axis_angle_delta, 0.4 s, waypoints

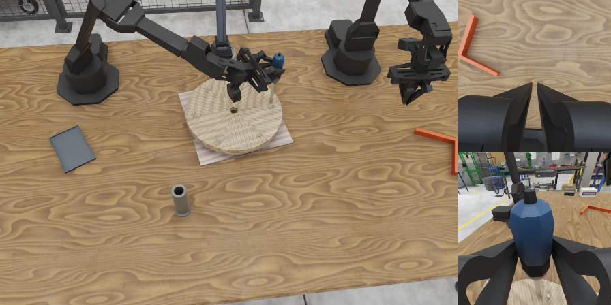R 238 143 948, -29 89 -35, 95 31 0, 31. L 400 469 957, 10 0 -100, -1 -100 -1, 6. Camera 1031 -111 1744, -54 8 -84, 11 99 2

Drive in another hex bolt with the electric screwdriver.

right gripper: 2.1
left position: 0.0 0.0 0.0; rotation: -0.18 0.83 0.53 0.2; gripper: 0.6
